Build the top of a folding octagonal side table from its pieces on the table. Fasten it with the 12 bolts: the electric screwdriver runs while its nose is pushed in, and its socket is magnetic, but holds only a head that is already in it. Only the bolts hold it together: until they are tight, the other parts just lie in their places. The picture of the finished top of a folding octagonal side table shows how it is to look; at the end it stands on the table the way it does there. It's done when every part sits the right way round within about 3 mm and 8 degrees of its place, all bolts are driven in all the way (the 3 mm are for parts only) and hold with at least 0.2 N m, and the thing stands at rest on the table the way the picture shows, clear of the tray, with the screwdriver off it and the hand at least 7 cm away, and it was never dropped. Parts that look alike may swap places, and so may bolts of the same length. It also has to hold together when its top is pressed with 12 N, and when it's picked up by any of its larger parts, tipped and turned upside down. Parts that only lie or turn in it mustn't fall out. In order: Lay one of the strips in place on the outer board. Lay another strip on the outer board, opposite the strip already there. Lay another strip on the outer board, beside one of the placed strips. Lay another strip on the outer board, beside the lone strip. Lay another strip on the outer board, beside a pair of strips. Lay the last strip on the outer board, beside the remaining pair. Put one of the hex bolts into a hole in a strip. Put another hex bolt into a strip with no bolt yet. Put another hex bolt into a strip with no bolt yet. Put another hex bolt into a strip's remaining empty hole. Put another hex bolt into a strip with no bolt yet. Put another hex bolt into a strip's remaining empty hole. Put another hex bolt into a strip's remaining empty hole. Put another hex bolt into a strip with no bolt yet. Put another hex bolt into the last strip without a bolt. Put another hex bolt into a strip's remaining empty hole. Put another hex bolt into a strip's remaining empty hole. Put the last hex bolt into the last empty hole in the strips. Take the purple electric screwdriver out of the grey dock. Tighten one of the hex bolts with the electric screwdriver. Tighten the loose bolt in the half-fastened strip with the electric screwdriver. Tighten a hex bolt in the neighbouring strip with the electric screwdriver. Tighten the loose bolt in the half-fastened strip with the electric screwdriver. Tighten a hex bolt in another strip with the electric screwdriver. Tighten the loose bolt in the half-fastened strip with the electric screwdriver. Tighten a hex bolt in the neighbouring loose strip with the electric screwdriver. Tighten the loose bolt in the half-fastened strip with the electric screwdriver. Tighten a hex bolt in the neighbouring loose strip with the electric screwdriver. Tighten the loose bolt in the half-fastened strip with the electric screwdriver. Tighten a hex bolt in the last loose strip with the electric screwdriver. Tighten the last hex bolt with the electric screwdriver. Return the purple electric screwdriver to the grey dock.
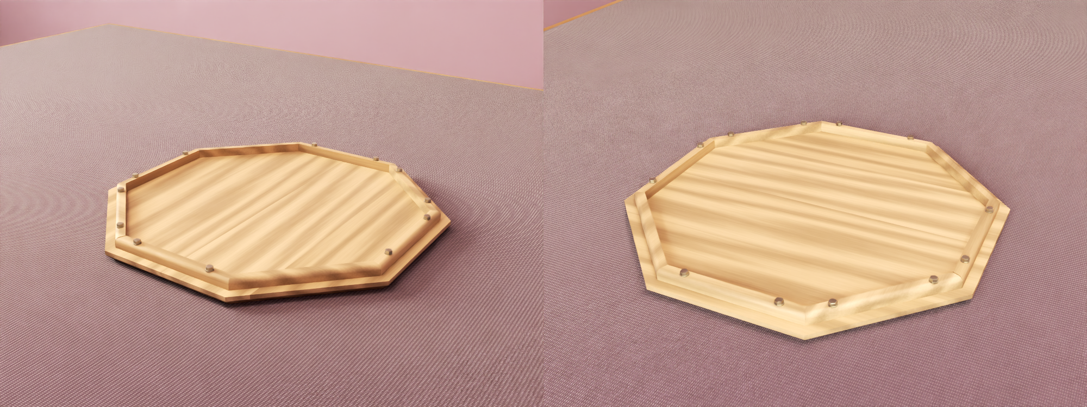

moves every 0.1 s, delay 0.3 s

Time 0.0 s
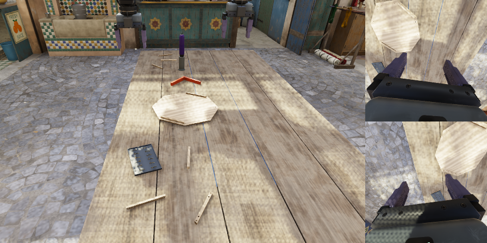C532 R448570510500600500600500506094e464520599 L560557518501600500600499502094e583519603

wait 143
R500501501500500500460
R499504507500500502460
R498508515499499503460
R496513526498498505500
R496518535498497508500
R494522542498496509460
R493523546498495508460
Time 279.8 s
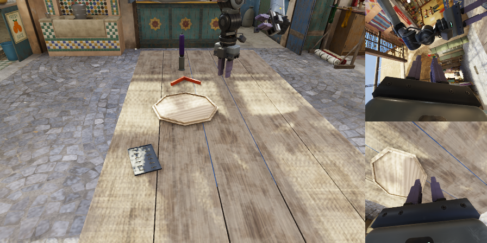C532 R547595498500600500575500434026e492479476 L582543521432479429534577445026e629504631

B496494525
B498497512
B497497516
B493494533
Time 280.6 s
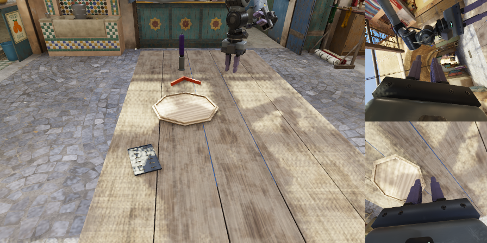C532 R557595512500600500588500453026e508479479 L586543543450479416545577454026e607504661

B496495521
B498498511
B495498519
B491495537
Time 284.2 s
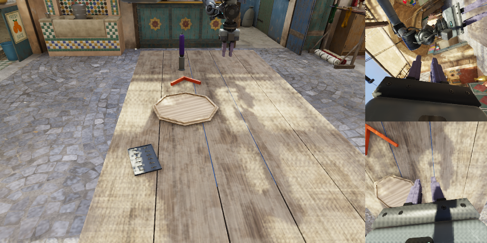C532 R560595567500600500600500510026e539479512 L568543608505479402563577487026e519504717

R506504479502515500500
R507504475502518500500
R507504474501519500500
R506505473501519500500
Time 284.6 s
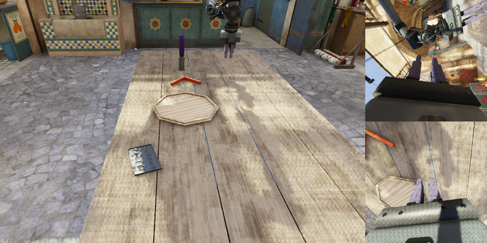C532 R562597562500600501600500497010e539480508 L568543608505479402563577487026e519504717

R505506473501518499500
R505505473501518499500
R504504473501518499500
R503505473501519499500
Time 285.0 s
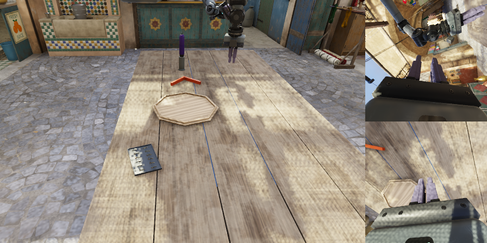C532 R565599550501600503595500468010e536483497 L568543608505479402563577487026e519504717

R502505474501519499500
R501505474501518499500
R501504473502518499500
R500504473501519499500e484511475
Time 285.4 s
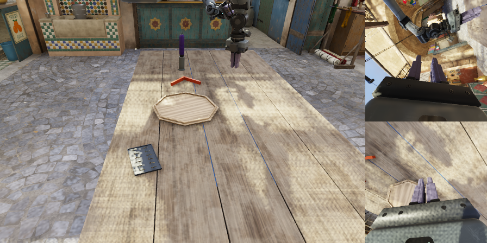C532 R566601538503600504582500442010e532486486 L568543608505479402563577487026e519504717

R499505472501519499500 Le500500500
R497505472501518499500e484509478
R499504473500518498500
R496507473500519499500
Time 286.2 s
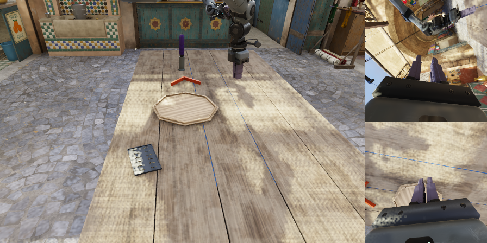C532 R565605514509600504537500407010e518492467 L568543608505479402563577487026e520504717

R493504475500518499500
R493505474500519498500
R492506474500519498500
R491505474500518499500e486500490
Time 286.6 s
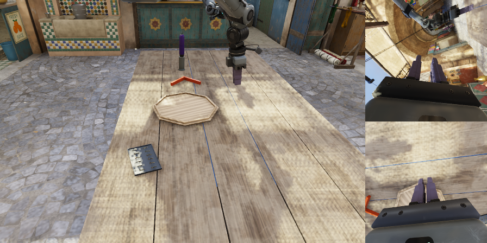C532 R563607502512599501509500400010e511494459 L568543608505479402563577487026e519504717

R491505474499518499500
R490504475499519499500
R489505476500519499500
R489505476499518498500
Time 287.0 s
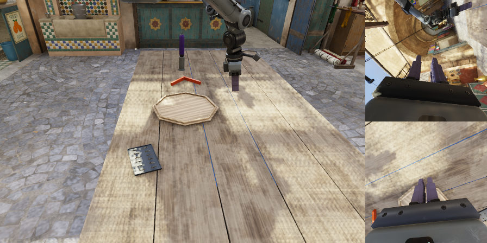C532 R559610490514599497480500402010e503496454 L568543608505479402563577487026e519504717

R488505476499518498500
R487505476499518499500
R487505476499519499500
R487505477499519499500
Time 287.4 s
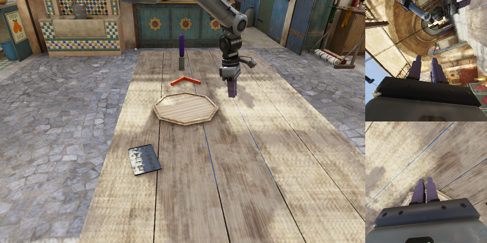C532 R555612479515598492453500412010e496497450 L568543608505479402563577487026e519504717

R485505477499518499500
R484504478499518499500
R483504479498519499500e489499496
R483505479498519499500
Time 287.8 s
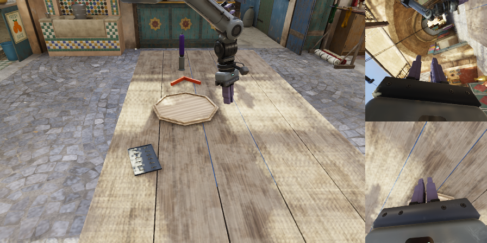C532 R549614468514598486430500429010e490499447 L568543608505479402563577487026e519504717

R483505479499518499500
R481505479499518500500
R480504480499518500500
R481504482498518499500
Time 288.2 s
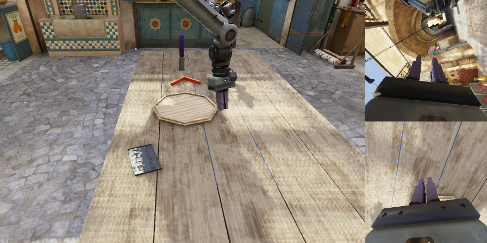C532 R541616459511598481412500452010e484499444 L568543608505479402563577487026e520504717

R481505482498519500500
R480506482499519500500
R479505482499518500500
R477505483498518500500
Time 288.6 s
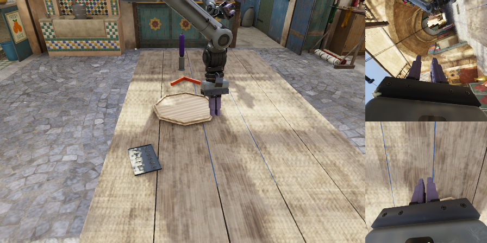C532 R532618450505597476402500479010e478500443 L568543608505479402563577487026e520504717

R477505485498519500500
R478504486498519500500
R477504486499518501500
R477505487499518501500
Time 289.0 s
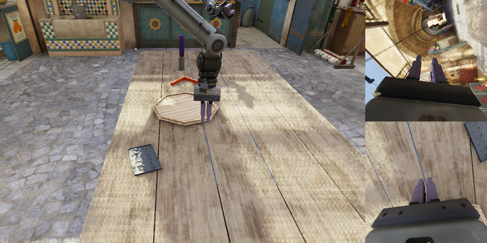C532 R523620442498597474400500508010e473500442 L568543608505479402563577487026e520504717

R477505488498518501500
R477505489499518501500
R477504489499519500500
R476505489498519501500
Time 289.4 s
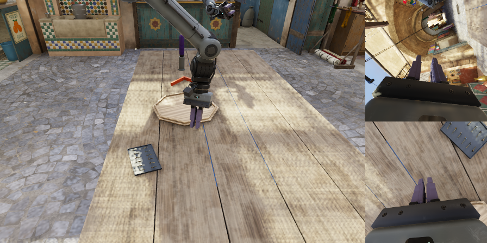C532 R512622436490596474407500536010e469501441 L568543608505479402563577487026e520504717

R475505490499518501500
R476505492499518501500
R475505492499519501500
R476505492499519501500
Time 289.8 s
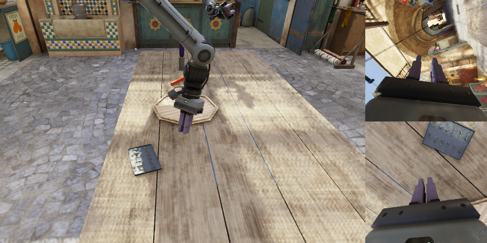C532 R501625431481595476421500561010e466501441 L568543608505479402563577487026e520504717

R476504493499518501500
R477504494499517502500
R479503496500516502500
R485503498500511501500
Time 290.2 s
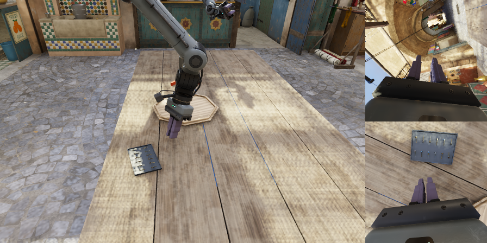C532 R490627427474595481442500581010e463502440 L568543608505479402563577487026e520504717

R490502499500507500500
R495501499
R498500499500501500500
hold
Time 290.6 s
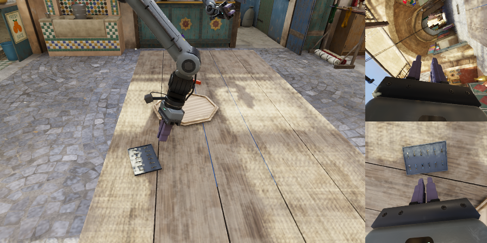C532 R482628426469594486460500592010e460502440 L568543608505479402563577487026e520504717

hold
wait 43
R499502500499500502500
R498504499498500505500e516504501
R496507497496500509500
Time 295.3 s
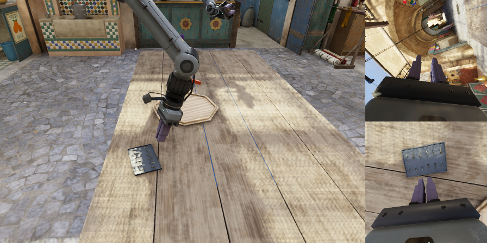C532 R481628426468594487462500592010e460502440 L568543608505479402563577487026e520504717

R495508495495500513500
R492509494494500516500
R492511494493500516500e536530516
R492511495493500516500
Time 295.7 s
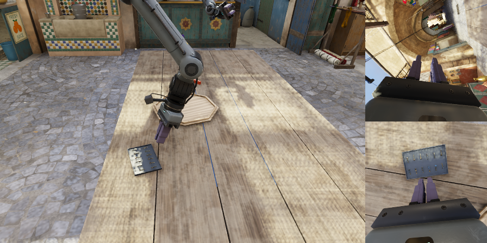C532 R480630425461591484462500592010e466504441 L568543608505479402563577487026e519505717

R490511496493500517500
R493510495493499517500
R494509495494499516500
R496507497495500511500
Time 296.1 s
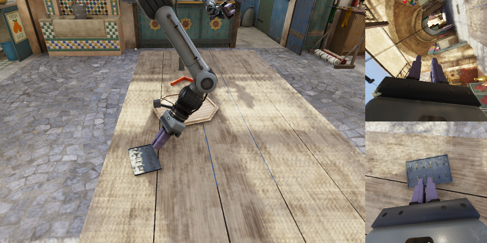C532 R476634422441577476462500593010e483516448 L568543608505479402563577487026e519504717

R497504498497500507500
R498501497498500504500
hold
R500500499
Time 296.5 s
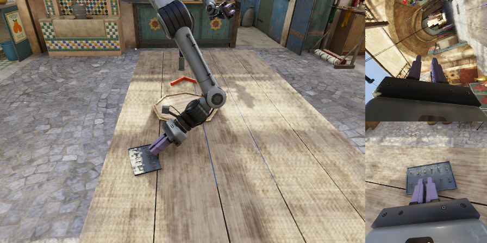C532 R473638420425559470462499592010e496533462 L568543608505479402563577487026e519504717

hold
hold
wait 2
R500500500
hold
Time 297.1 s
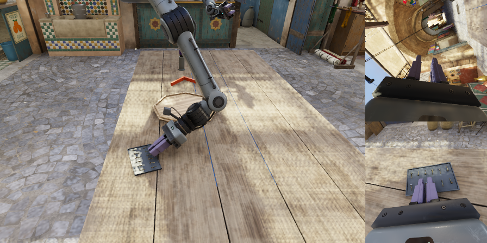C532 R472638420423556469462500592010e497537466 L568543608505479402563577487026e519504717

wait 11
R499500500
R497501499
R495501497
R494501497
R494501497
R495501498
R495500498500501500500
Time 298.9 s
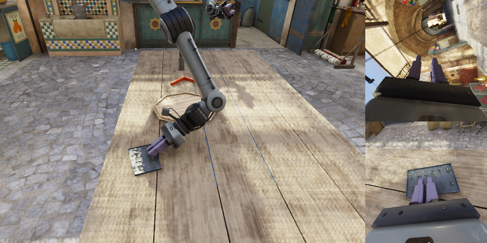C532 R471639419423556469462500592010e496537465 L568543608505479402563577487026e519504717

R495500498
R495501498
R495501498
R495500498
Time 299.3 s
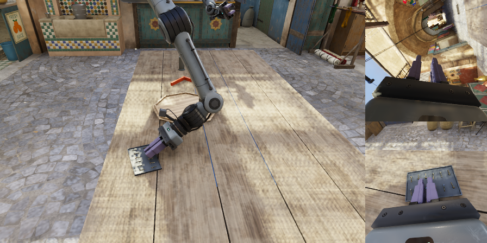C532 R468639418423556469463500593010e495536464 L568543608505479402563577487026e519504717

R495500497
R495500497500501500500
R495500498
R495501498
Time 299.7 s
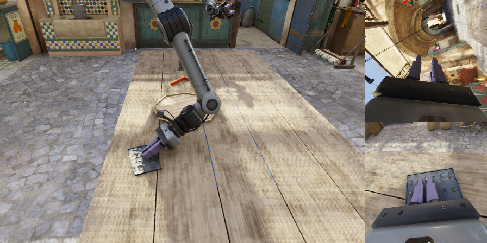C532 R466639417423556469463500593010e494536463 L568543608505479402563577487026e519504717

R495501498
R495501498
R495502498
R495502498500501500500
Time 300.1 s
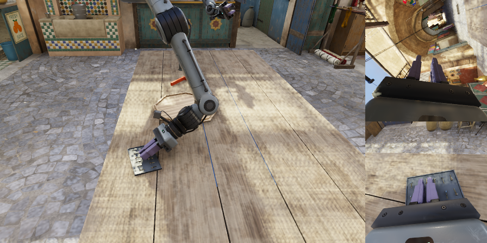C532 R464640416423556470464500593010e493536463 L568543608505479402563577487026e519504717

R495501498
R496501498
R497502499
R498502499
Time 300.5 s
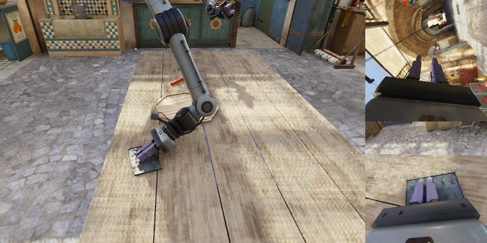C532 R461640415423556471464500593010e491537462 L568543608505479402563577487026e519504717

R499503500
hold
R500502500
R500502499
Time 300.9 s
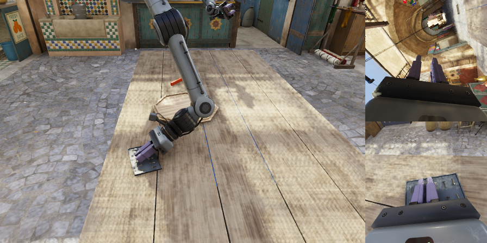C532 R460641415422556471464500593010e491538463 L568543608505479402563577487026e519504717

R500503500
R500503500
R500503500
R500503500
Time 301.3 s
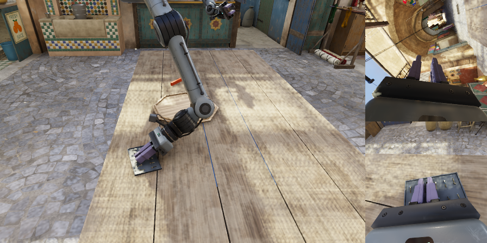C532 R460642414422556471464500593010e491539464 L568543608505479402563577487026e519504717

R500500501
hold
R500500500500500500500
hold
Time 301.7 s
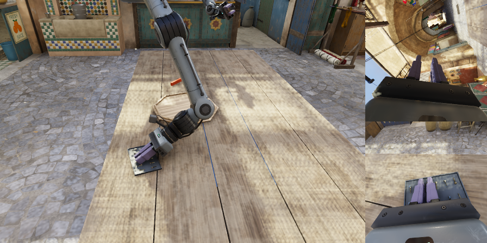C532 R460642414422556471464500593010e491541465 L568543608505479402563577487026e519504717

R500500500
hold
hold
hold
R500501500
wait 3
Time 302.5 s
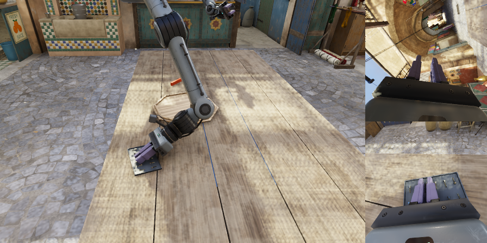C532 R460643414422556471464500593010e491540465 L568543608505479402563577487026e519504717

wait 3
R501501500
hold
R500500501
R500500501
hold
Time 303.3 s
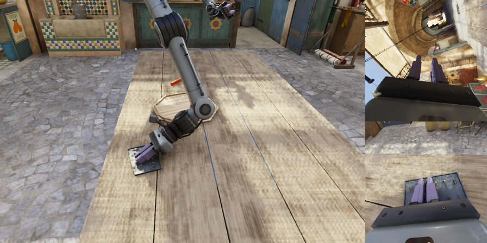C532 R460642414422556471464500593010e491541465 L568543608505479402563577487026e519504717

R500501500
R500501500500500500490
hold
hold
hold
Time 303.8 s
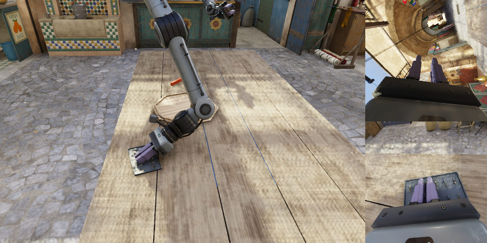C532 R460643414422556471464500593010e491541465 L568543608505479402563577487026e519504717

hold
hold
hold
hold
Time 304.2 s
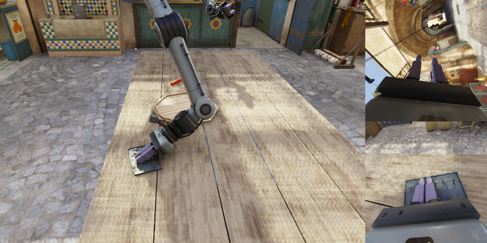C532 R460642414422556471464500593006e491541465 L568543608505479402563577487026e519504717

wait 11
R500498501
R500494501
R501486504502499499500
R503479509503498497500
R509476518506496494500
R514478529508494491500
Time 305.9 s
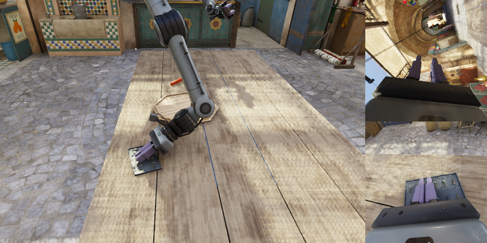C532 R460641415423556471464499593006e491539463 L568543608505479402563577487026e519504717

R519481536509493488500
R521484540510494487500
R524488542510495486500
R527493545509496486500
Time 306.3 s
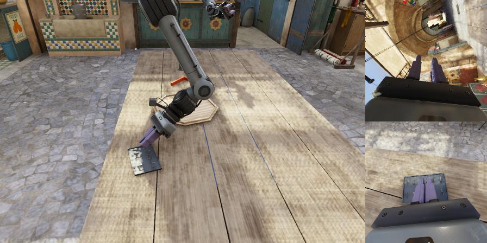C532 R466631425432567470456495590006e483520449 L568543608505479402563577487026e519504717

R529498546508497486500
R530500545508497485500
R531500544508498485500
R533500543507500485500
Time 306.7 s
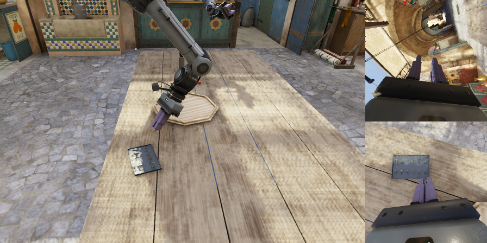C532 R477626444451584476448494585006e473509443 L568543608505479402563577487026e519504717

R534500543507500486500
R534499542507500486500
R534498542506502485500
R534498541506502485500
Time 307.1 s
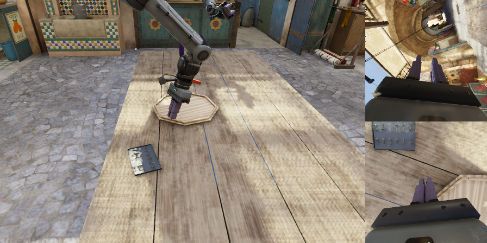C532 R492626463472595485445497584006e470507442 L568543608505479402563577487026e519504717

R535499542507502485500
R536500542507503485500
R535502540507504485500
R536505540507504485500e512510506
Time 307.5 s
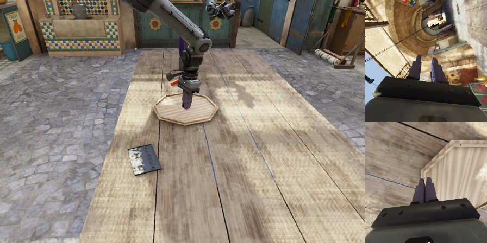C532 R508626482494600494447502585006e472509443 L568543608505479402563577487026e519504717

R536508539507505485500
R536511538507506485500
R532513535508506485500
R529513531508506486500
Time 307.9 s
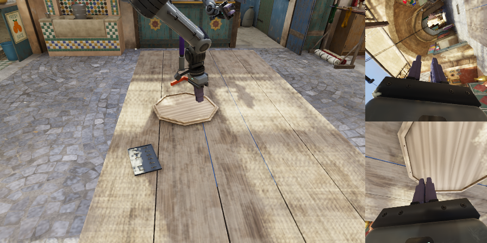C532 R525627501516599504453504588006e477513445 L568543608505479402563577487026e519504717

R521511522505505489500e508516508
R513508514503503493500
R507505506502501496500
R503503503
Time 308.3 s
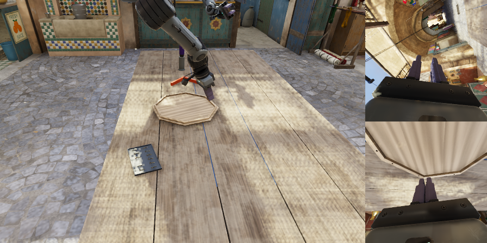C532 R539632516537592512462503593006e481522449 L568543608505479402563577487026e520504717

hold
hold
hold
hold
